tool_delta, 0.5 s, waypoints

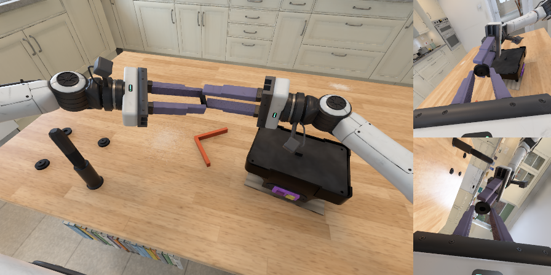R 8 279 392, -96 5 29, -13 -95 -28, 39. L -19 287 388, 94 25 22, 16 26 -95, 39. Base. Head 15 47. Camera 543, 0 73 68, 100 0 0

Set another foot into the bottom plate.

R499500498500500500490 L499500498500500500517 B500500500
